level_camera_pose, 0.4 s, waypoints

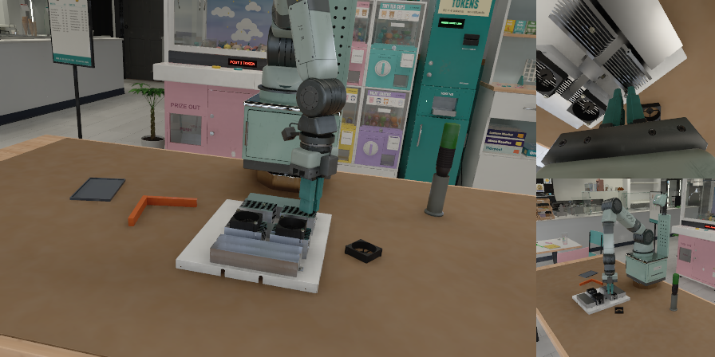R 109 342 828, 0 100 0, 69 0 72, 11. Camera 428, 2 33 94, 100 -7 0
R527585457500600500569500572011

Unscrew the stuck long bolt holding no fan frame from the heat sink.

R527585457500600500600500499011
